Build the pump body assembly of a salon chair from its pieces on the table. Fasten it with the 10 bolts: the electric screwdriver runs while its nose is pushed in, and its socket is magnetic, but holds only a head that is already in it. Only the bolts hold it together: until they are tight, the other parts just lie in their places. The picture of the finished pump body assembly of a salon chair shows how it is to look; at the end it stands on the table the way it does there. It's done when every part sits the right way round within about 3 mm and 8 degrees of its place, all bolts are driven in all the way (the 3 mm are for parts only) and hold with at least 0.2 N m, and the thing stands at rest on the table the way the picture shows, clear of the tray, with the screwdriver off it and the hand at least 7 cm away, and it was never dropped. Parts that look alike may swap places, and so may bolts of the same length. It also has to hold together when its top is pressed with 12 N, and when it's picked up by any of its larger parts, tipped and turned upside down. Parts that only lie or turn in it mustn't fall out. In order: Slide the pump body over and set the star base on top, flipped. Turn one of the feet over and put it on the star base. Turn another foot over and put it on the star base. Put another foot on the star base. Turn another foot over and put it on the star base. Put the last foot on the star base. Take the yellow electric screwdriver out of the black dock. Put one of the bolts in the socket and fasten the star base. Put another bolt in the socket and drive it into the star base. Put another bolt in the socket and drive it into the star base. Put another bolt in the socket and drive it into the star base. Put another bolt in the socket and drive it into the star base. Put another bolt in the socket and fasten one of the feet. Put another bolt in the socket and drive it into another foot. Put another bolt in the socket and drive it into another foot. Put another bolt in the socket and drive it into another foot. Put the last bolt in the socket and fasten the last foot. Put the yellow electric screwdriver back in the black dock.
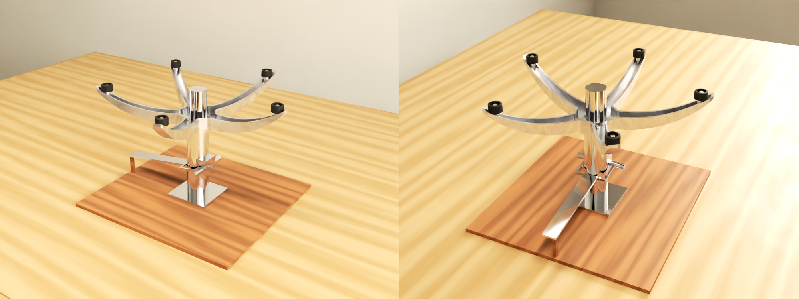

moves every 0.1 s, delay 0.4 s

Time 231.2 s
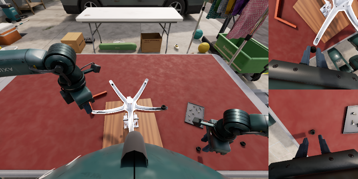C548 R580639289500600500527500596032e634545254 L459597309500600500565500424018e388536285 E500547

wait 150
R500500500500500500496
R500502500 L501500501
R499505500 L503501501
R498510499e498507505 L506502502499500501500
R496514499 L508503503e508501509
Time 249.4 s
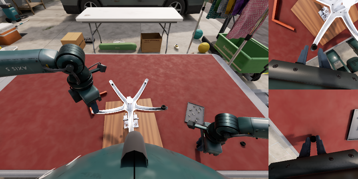C548 R577645291500600500524500597017e632549260 L463598311502600498567498426030e392538289 E500547

R478470533500487499500e484488530 L462483512492474475500
R477470533500487500500 L462483513489474475500
R477469535500487500500 L463483514488475476500
R478469537500487500500 L469485512489480479500
R479468539500487500500 L474487509490484482500
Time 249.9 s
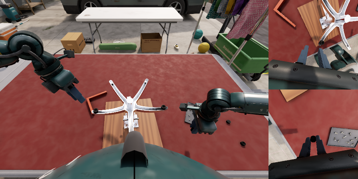C548 R569630305501600500507500600017e628545268 L450588316533595496583470452030e377539271 E500547

R480468539500488500500e477485525 L481490506492489487500
R480469538500488500500 L488494504494493492500
R477472535500487500500 L495497502497496496500
R473476533500487501500
R468480532501487500500
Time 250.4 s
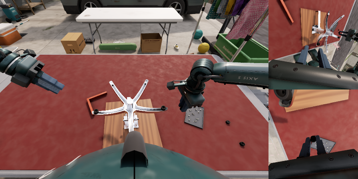C548 R557614325500600500483500599017e618540283 L433581322567574499574433493030e370541253 E500547

R465482531501488500500
R462486531501488500500
R462490531500488500500
R464494526500489500500
R468495521501490500500
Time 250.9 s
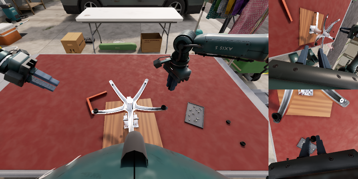C548 R543600343500600500460500592017e603533296 L431579322571570499570429500030e370541251 E500547

R475497517501492500500
R483500512501495500500
R491503507
R496504503500499500500 L500500500
R499503501
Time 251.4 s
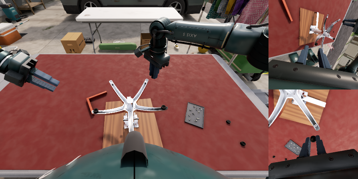C548 R525595357500600500443500582017e582533306 L431579322571571499571429499030e370541251 E500547

hold
hold
hold
hold
hold
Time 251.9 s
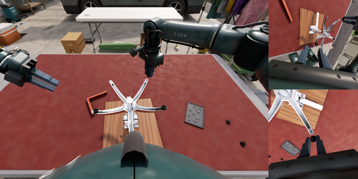C548 R521596359500600500440501580017e575534308 L431579322571571499571429499030e370541251 E500547

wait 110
R499501499
R498502497
R496504493
R494505490
R494508490
R495509492
R497509495
R499507498e500500500
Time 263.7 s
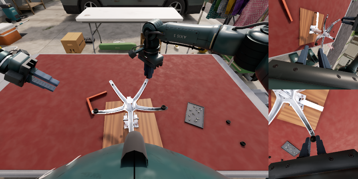C548 R520598357500600500440500580017e575534308 L431579322571571499571429499030e370541251 E500547

R500506500
R500504501
hold
R500500500500500501515
R500500500500500501509
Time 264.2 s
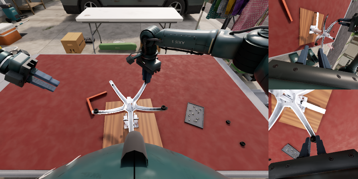C548 R518602354500600500440500580017e576536308 L431580322571571499571429499030e370541251 E500547

hold
hold
hold
hold
R500499500500500500506
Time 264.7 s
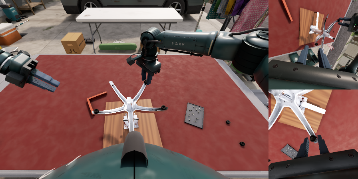C548 R518603355499600500440500580026e576537308 L431580322571571499571429499030e370541251 E500547

R499498500
R499495500
R501491500
R504488499
R511488497500502500500
R518488494500504500500
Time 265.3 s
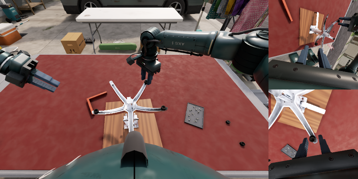C548 R518603355499600500440500580032e576537308 L431580322571571499571429499030e370541251 E500547

R528491492500506500500
R536494491500508500500
R543499490499509499500
R546502488499510499500
R548506486500510500500
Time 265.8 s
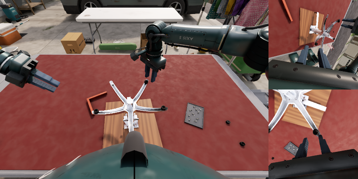C548 R523597353499600500443500582032e580534307 L431580322571571499571429499030e370541251 E500547

R548509486500510500500e538500476
R546513487499511500500
R545516489499511500500
R545519490500510500500
R545520490500510500500
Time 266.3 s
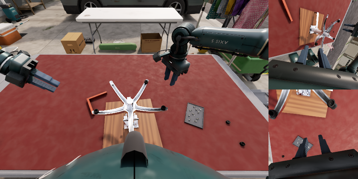C548 R547598347500600500458500591032e600533298 L431580322571570499570429499030e370541251 E500547

R545519488500511500500
R547518487500511499500
R546518488500510499500
R546518489500510500500e518504475
R545520489500511500500
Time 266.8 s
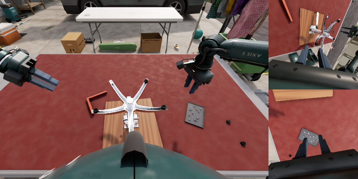C548 R570605341499600500476500597032e616535285 L431579322571571499571429499030e370541251 E500547

R546521487500511500500
R546522486500510500500
R547520487500510500500
R546519487500511499500
R545519488500511499500
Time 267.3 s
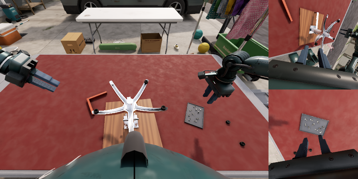C548 R594617334500600500496500600032e627539272 L431580322571571499571429499030e370541251 E500547

R542520489500510500500
R540521489500509500500
R533521491500508500500
R526521493500506500500
R516518496500504500500
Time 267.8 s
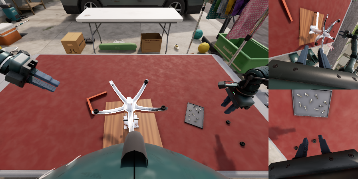C548 R619627327500600500515500599032e632543260 L431580322571571499571429499030e370541251 E500547

R509514498500502499500
R505511499
R502508500
hold
R500501500
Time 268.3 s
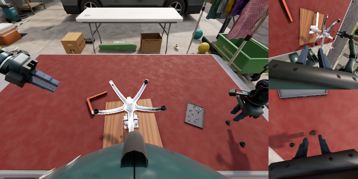C548 R632638323499600500526501596032e633546258 L431580322571571499571429499030e370541251 E500547

hold
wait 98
R500501500500500500496 L503500500500500499500
R500504500 L507500501500500497500
R500508500 L515499501500500494500
R500513500 L524497501500500491500
